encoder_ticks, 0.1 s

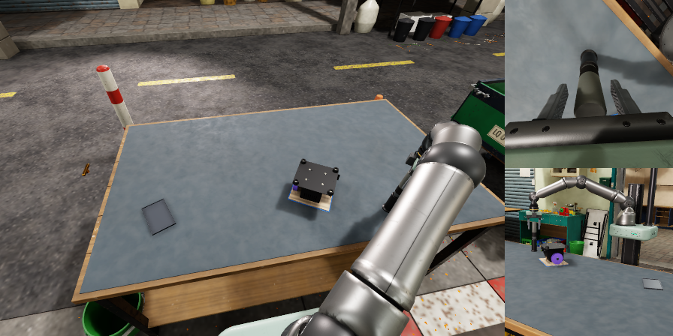R joints 54 62 6 53 -3 65 -95, 480 -538 178, 3 2 -100, -71 71 0, 62. Torso joints 588. Base. Camera 12 135 841, 69 -13 -71, -18 -98 0
2660,2757,2111,2654,2010,2785,970,62,588,0,0,2048

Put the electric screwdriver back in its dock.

2660,2729,2113,2636,2011,2832,971,62,588,0,0,2048
